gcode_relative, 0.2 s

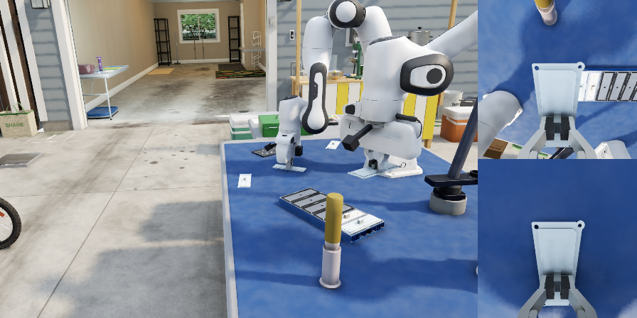R 425 -433 778, -1 0 -100, -50 -87 0, 7. L 344 223 1010, 0 2 -100, 50 -87 -1, 7. Camera 710 1047 1322, -5 -94 -33, -100 6 -3

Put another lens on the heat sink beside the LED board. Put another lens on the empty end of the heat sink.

T1 G91 G1 X0.0 Y0.0 Z0.0 A0.0 B0.0 C0.0 S4.0
T2 G91 G1 X6.6 Y-40.5 Z-24.2 A0.0 B0.0 C0.0 S4.0
